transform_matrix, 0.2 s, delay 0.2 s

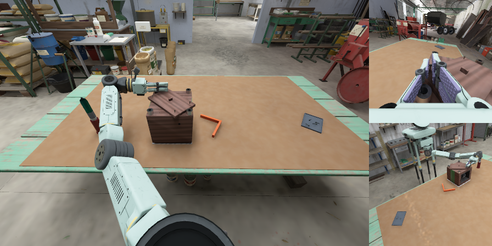R 873 104 224, 16 -98 -11, -98 -17 12, 6. Base. Head 0 43. Camera 239 0 564, 73 0 -68, 0 -100 0
matrix: 0.134 -0.978 0.162 0.873 -0.092 -0.175 -0.980 0.104 0.987 0.117 -0.113 0.224; gripper: 0.006
base: 0.000 0.000 0.000
head: 0.005 0.751

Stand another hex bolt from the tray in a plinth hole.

matrix: 0.134 -0.978 0.162 0.873 -0.092 -0.175 -0.980 0.104 0.987 0.117 -0.113 0.222; gripper: 0.004
